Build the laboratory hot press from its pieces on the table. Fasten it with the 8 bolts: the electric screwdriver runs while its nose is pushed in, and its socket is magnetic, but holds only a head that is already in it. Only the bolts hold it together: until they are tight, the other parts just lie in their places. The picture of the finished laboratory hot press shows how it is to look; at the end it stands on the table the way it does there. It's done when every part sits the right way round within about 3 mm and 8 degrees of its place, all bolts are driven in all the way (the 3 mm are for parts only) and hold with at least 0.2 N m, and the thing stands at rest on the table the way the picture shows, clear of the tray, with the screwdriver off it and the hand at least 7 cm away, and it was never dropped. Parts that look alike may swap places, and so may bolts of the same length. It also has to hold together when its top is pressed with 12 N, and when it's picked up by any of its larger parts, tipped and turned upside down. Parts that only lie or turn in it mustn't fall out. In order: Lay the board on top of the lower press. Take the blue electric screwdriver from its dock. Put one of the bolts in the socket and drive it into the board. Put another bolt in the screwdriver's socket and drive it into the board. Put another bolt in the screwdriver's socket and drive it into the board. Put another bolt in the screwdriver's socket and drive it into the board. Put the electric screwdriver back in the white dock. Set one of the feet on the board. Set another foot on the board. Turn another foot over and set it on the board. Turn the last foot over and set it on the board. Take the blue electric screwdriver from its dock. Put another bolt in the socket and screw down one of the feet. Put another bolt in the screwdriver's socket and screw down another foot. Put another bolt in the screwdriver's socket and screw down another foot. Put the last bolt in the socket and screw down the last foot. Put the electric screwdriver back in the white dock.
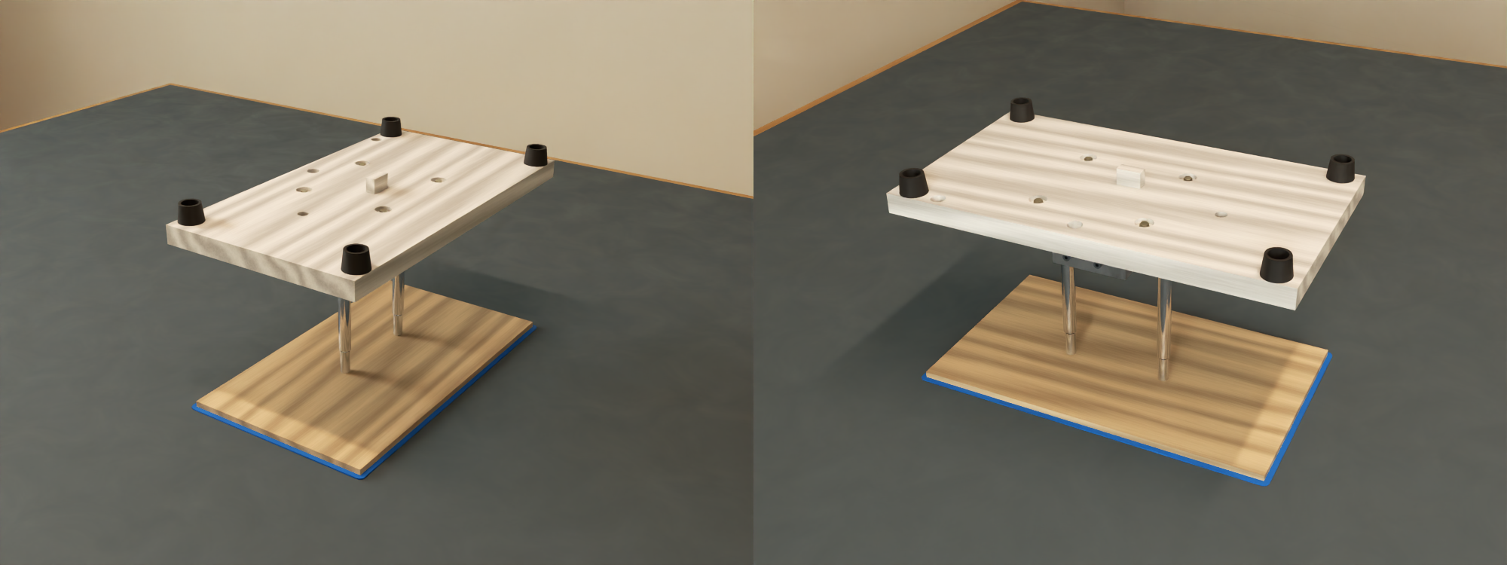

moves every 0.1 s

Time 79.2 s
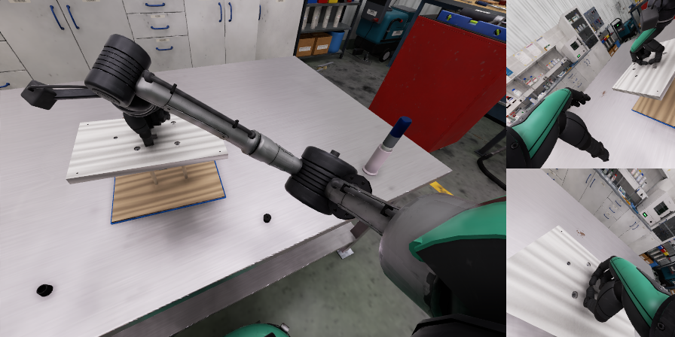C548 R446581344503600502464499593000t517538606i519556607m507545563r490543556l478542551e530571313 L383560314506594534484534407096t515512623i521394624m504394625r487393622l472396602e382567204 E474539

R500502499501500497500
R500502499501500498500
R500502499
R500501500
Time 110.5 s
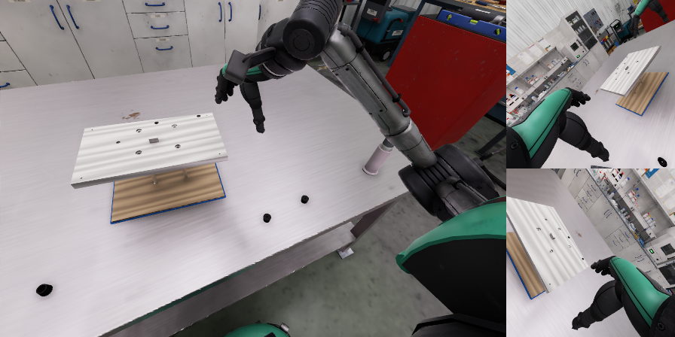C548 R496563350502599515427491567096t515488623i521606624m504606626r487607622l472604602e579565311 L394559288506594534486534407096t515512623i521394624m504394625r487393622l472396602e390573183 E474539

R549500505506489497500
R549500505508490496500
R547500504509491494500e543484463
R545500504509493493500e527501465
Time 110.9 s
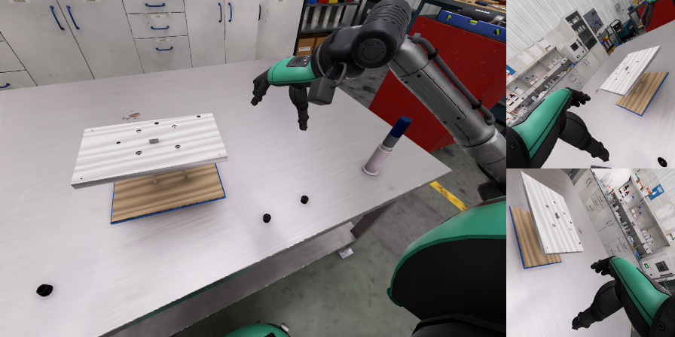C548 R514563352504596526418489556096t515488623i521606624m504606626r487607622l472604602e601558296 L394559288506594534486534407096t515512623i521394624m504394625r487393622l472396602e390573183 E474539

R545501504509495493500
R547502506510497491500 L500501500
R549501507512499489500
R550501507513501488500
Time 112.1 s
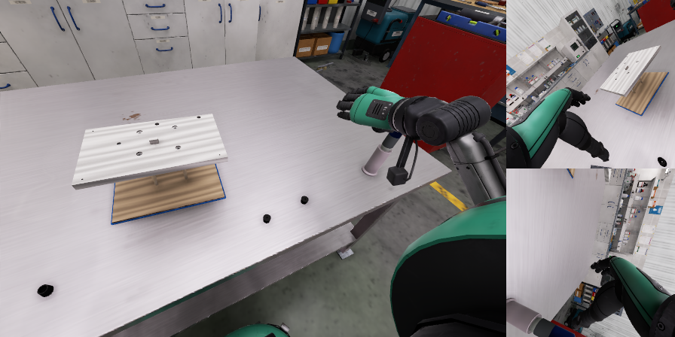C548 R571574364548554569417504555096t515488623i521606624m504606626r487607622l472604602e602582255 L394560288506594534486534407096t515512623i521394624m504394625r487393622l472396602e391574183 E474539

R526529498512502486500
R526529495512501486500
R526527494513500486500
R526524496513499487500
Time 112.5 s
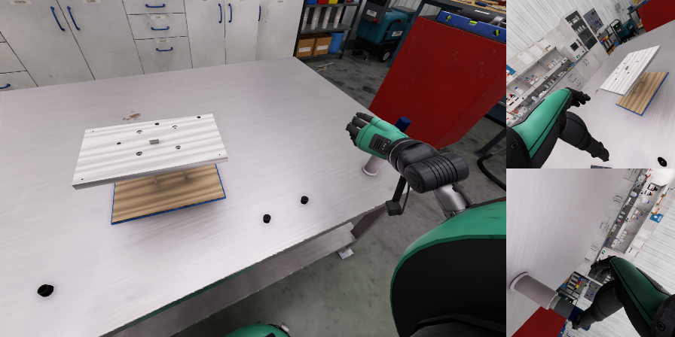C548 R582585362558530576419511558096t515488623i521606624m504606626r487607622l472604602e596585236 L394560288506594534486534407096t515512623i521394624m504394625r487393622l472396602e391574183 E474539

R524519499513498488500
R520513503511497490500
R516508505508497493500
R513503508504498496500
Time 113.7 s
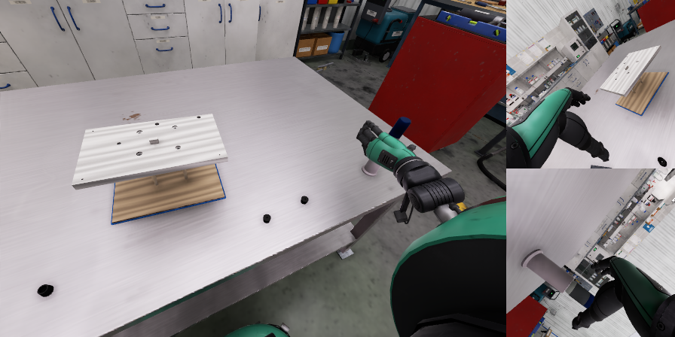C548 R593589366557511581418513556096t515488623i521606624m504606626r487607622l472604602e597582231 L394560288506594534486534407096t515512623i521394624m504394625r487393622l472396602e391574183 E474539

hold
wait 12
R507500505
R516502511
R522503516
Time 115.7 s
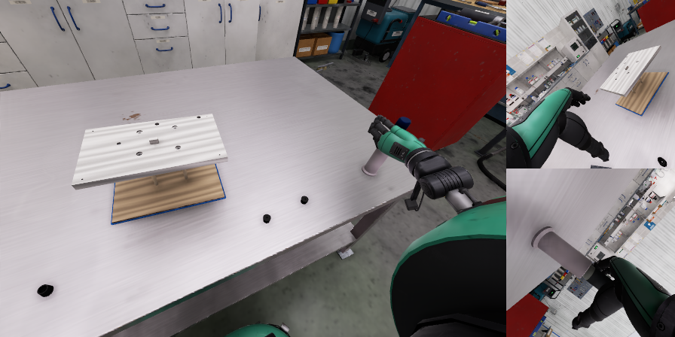C548 R605590376557511581418513556096t515488623i521606624m504606626r487607622l472604602e605577239 L394560288506594534486534407096t515512623i521394624m504394625r487393622l472396602e391574183 E474539

R510501509
R507501507
R506500506
hold
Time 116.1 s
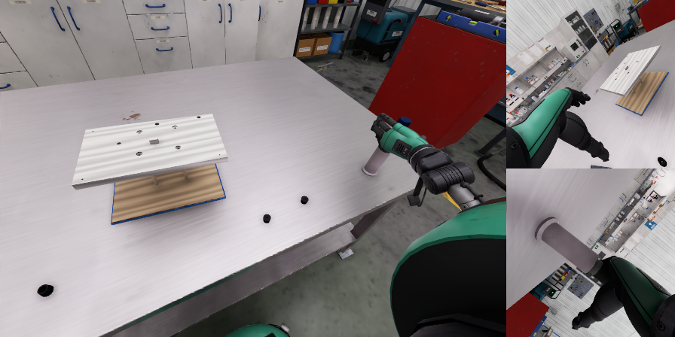C548 R609591379557511581418513556096t515488623i521606624m504606626r487607622l472604602e607575243 L394560288506594534486534407096t515512623i521394624m504394625r487393622l472396602e391574183 E474539

R501500501
hold
hold
Ri499499500
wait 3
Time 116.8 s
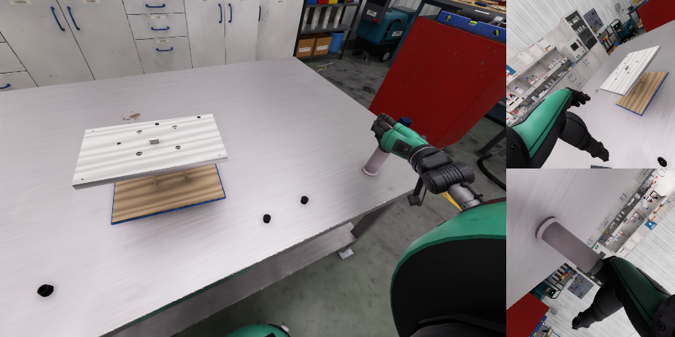C548 R609591379557511581418513556096t515488623i521605624m504606626r487607622l472604602e607575243 L394560288506594534486534407096t515512623i521394624m504394625r487393622l472396602e391574183 E474539

Rt501504502i501490503m500497500
Rt507520504i501458498m500477497r500485502l500496502
Rt514547499i500437473m501442474r501450491l502473507
Rt515565484i499451442m501443452r502433461l506440492
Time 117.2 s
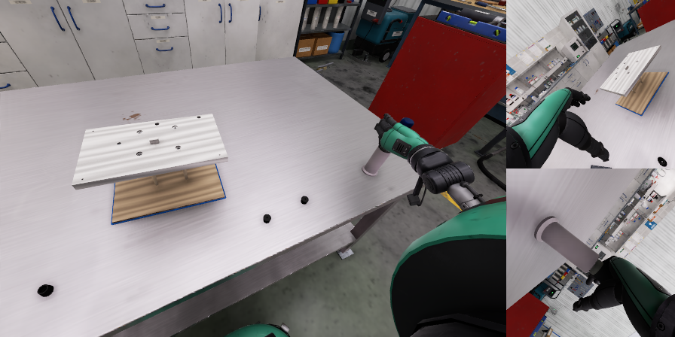C548 R608591379557511581418513556015t527523627i521547608m504559610r488568618l473584609e607575243 L394560288506594534486534407096t515512623i521394624m504394625r487393622l472396602e391574183 E474539

Rt509550478i500483446m502466447r503453439l506439461
Rt504528480i500502473m500491467r502484451l505466449
Ri500502490m500499489l500494466
R501500497t502505495i499502492m500500493r500503489l500502487
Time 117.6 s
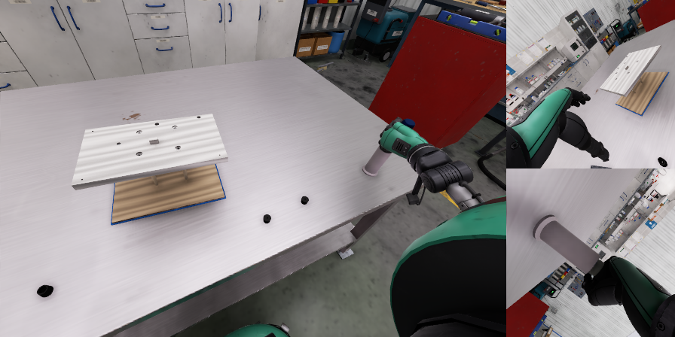C548 R609591379558510581418512557000t533561606i521539572m505539573r491534568l478534567e606575243 L394560288506594534486534407096t515512623i521394624m504394625r487393622l472396602e391574183 E474539

Rt501503498i499503491m500501493r499504489l500503488
Rt501504498i499504491m500501492r499505490l500505485
Rt500503498i500504491m500501491r499506489l500505486
Rt500503497i500505490m500502490r499507488l500506486
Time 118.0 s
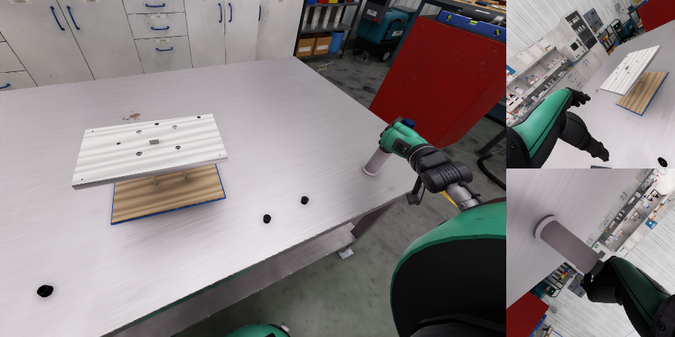C548 R609591379558510581419512557000t535563604i520538570m505538571r490534567l478534566e606576243 L394560288506594534486534407096t515512623i521394624m504394625r487393622l472396602e391574183 E474539

R500499496i500505489m500502489l500506485
R500495496i500506489m500503489r499508487l500507485
R500488497i500507489m500504489l500507484
R500480497i500507489m500504488r499510486
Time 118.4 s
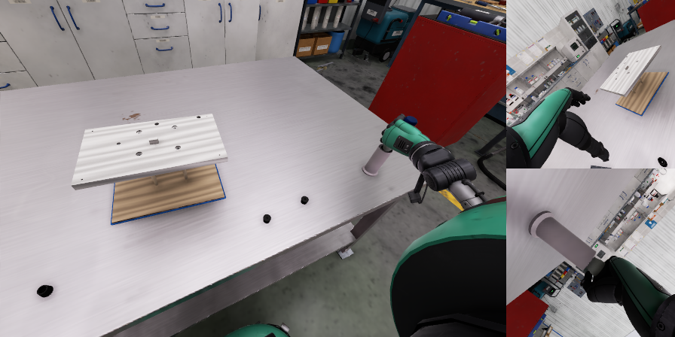C548 R609588379558510581419512557000t535564603i520538569m506537570r490533566l478533565e607575243 L394560288506594534486534407096t515512623i521394624m504394625r487393622l472396602e391574183 E474539

R500474497m500505488l500507483
R499468499i500507489m500505487r499510486e511483501
R499466501m500506487
R499465501l500507483
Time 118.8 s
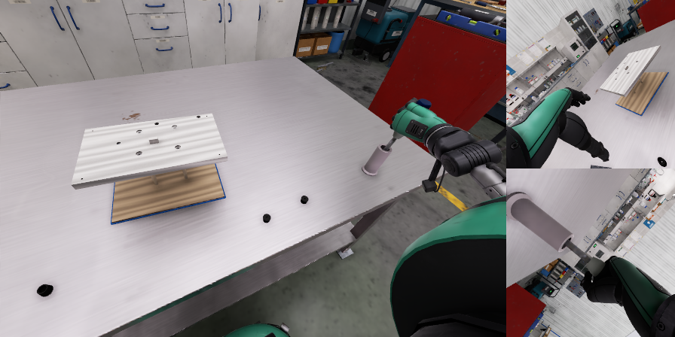C548 R609577379557510581418513556000t535563603i520537568m506537569r491532565l478532564e611568244 L394559288506594534486534407096t515512623i521394624m504394625r487393622l472396602e390574183 E474539

R500465500r499510486
R501466499
R501468499l500508483
R500472499m499506488
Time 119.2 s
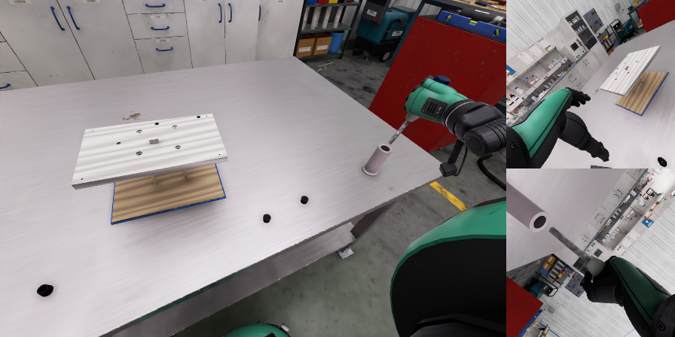C548 R609561379557511581418513556000t535563603i520537568m506536569r491532564l478532564e615561244 L394559288506594534486534407096t515512623i521394624m504394625r487393622l472396602e390574183 E474539

R499479500l501508482
R500489500
hold
Rl500508482
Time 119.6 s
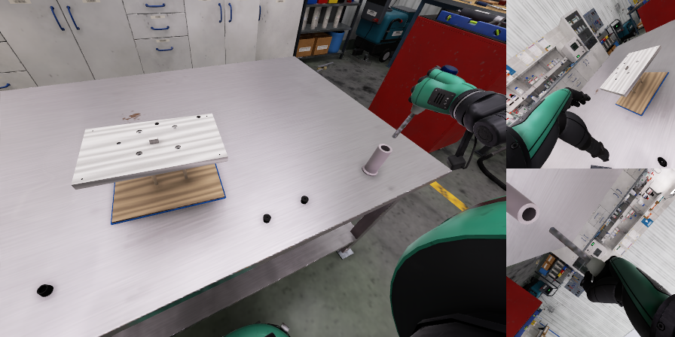C548 R609557379557511581418513556000t535563603i520537568m505536569r491532564l479531564e616558245 L394559288506594534486534407096t515512623i521394624m504394625r487393622l472396602e391574183 E474539

hold
Rl501508481
hold
Rl500509483
hold
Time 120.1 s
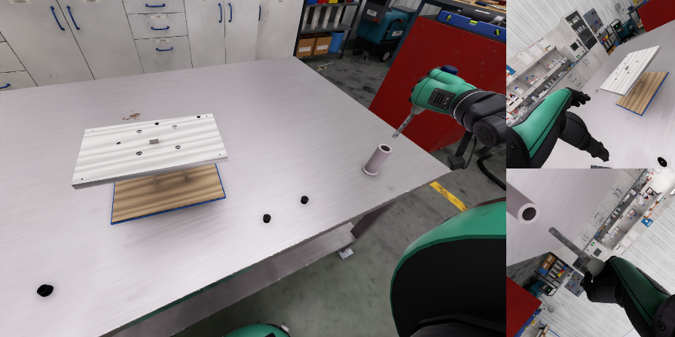C548 R609557379557510581418513556000t535563603i520537568m505536569r491532564l479530562e616558245 L394559288506594534486534407096t515512623i521394624m504394625r487393622l472396602e391574183 E474539

R500499500499500501500m500506487
Rl500509484
hold
Rr500510487
hold
hold
Rl500509485
hold
hold
Rr499510486
Rm499506488
Rl500509486
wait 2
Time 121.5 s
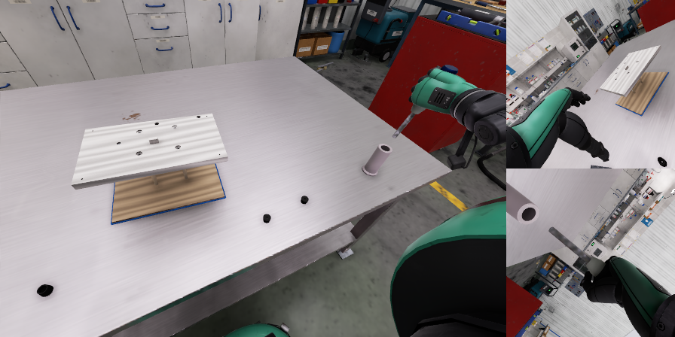C548 R609557379557511581418513556000t535563603i520537568m505536569r491532564l479530562e616558245 L394559288506594534486534407096t515512623i521394624m504394625r487393622l472396602e390574183 E474539

hold
Rr498510487
Rl499509486
hold
hold
hold
hold
Rm500506488r499510487
hold
hold
Rl499509487
Ri500508491
hold
hold
Rr500510487
hold
hold
hold
Rl499508486
Rr499510487
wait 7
Rl500509485
Ri500507490
hold
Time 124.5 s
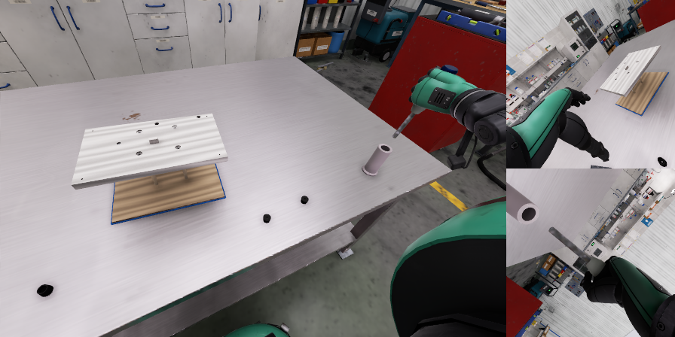C548 R609557379557511581418513556000t535563603i520537568m505536569r491532564l479531562e616558245 L394559288506594534486534407096t515512623i521394624m504394625r487393622l472396602e390574183 E474539

Rr498510487
hold
Li499500500m500505500r500501500
Li497500500m500529496r500518501l500505503
Rl499508486 Li496500500m501553477r501548490l503533506
Rr499510487 Li496500500m502551460r502561461l507560489
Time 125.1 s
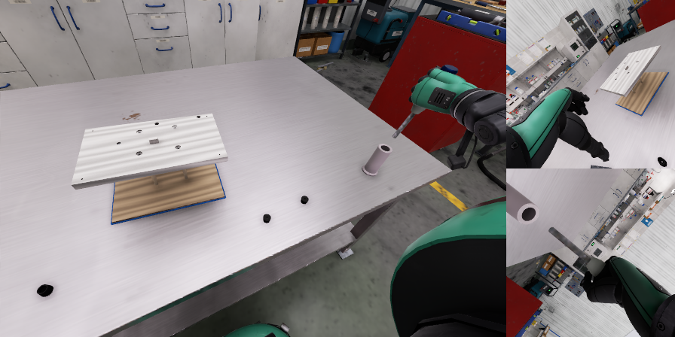C548 R609557379557511581418513556000t535563603i520537568m505536569r490532564l478530562e616558245 L394559288506594534486534407080t515512623i518395624m505439611r488432617l474420609e390574183 E474539

Li497500500m502529457r502541450l507555459
Lm501509473r501515460l502526455
Lm500501490l501504474
Lm500500497l500499491
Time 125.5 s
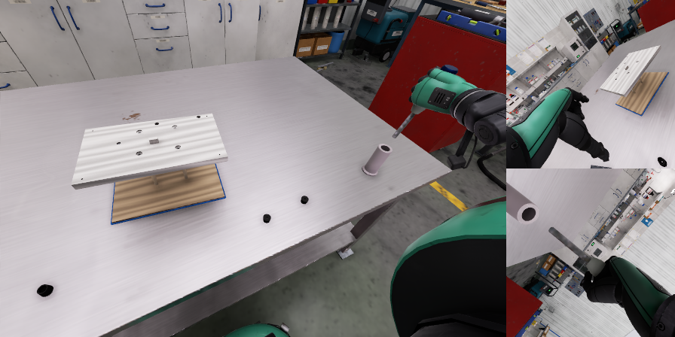C548 R609557379557511581418513556000t535563603i520537568m505536569r491532564l478530562e616558245 L394559288506594534486534407071t515512623i515396624m506456575r489460568l478461563e390574183 E474539

Lr501500498l501500496
Ll501500498
Lr500500499l500500499
Ll500500499
Ri499508490r500510487
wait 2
E501500
E514500
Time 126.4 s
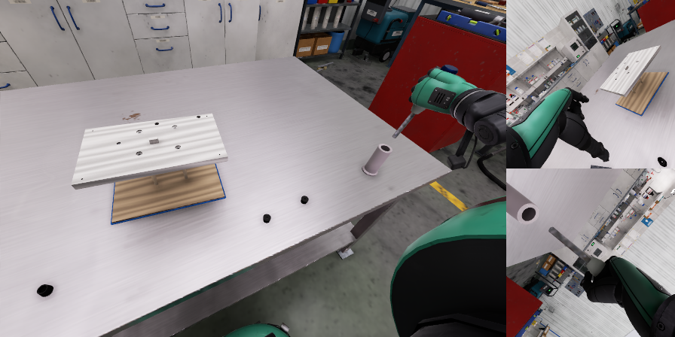C548 R609557379557511581418513556000t535563603i519537568m505536569r491532564l479530562e616558245 L394559288506594534486534407071t515512623i515396624m506456574r490460566l479461560e390574183 E474539

E541500
Ri500508490 E575500
E606500
Rr499510487 E625500
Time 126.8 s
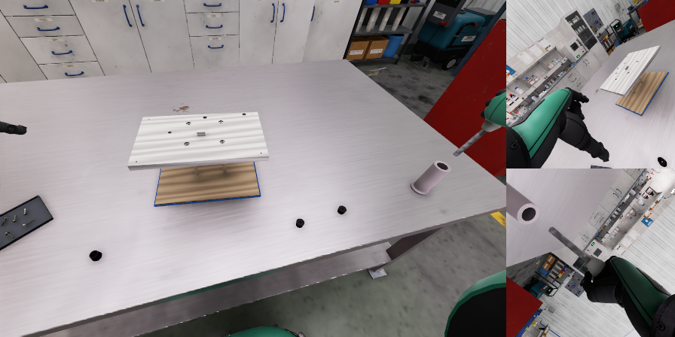C548 R639556353571511569430513570000t535563603i519537568m505536569r491532564l479530562e621557220 L411558303512594532469534411071t515512623i515396624m506456574r490460566l479461560e388572201 E489539

Rl500509485 E627500
E613500
R499499500 E584500
Ri501507490
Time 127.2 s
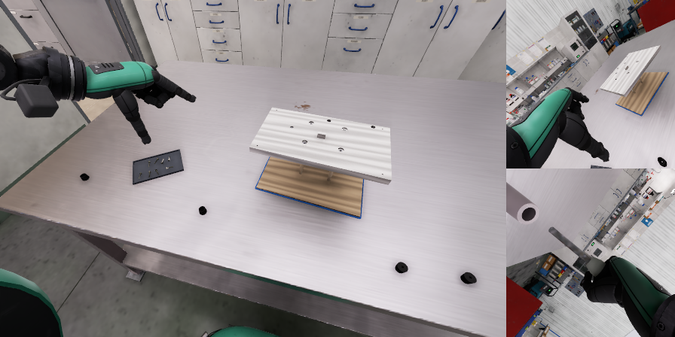C548 R679556270596511526472513595000t535563603i520537568m505536569r491532564l479530562e600556162 L456558336526594523430534438071t515512623i515396624m506456574r490460566l479461560e387572257 E517539

hold
Rl499509486
Rm500507488
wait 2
Ri500508491r498510487
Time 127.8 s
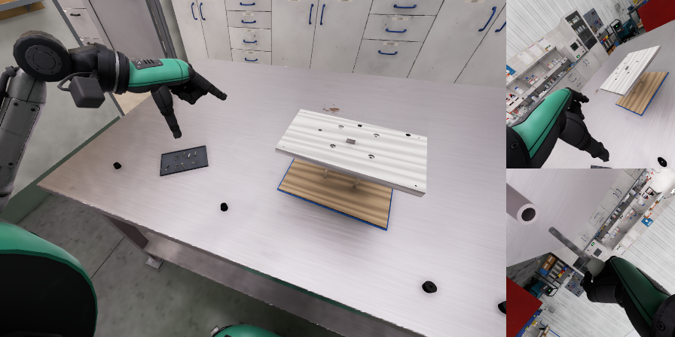C549 R682556243599511513486513598000t535563603i520537568m506536569r491532564l479530562e588556147 L470558340529594519422534448071t515512623i515396624m506456574r490460566l479461560e390572272 E522539

hold
hold
hold
hold
hold
hold
hold
Rr499510486
hold
hold
hold
hold
hold
hold
Rr500510487
Rm499506488
hold
hold
hold
hold
Rr499510487
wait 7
Rm500506488
Rr498510487
Ri499508491
Rl499509487
hold
hold
Ri500508491
Rr499510487
hold
hold
Rl499508486
Ri501507490
Rr500510487
hold
Rl500509486
hold
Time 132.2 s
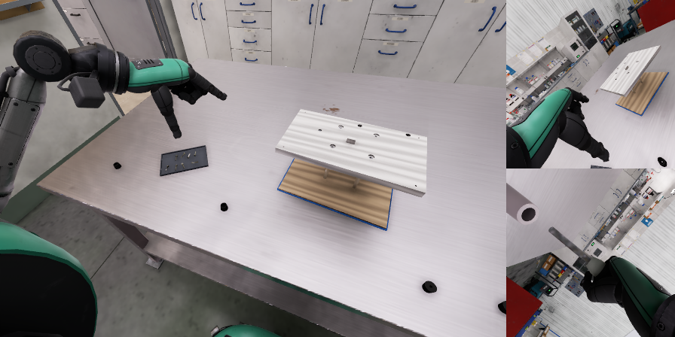C549 R682556243599511513486513598000t535563603i520537568m505536569r491532564l479531563e588556147 L470558340529594519422534448071t515512623i515396624m506456574r490460566l479461560e390572272 E522539

hold
hold
hold
Ri500508491
hold
Rr499510486
hold
hold
Rl499508486
hold
Rr498510487
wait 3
R498491501500499500500l499508485
R495480503501498499500e502498500
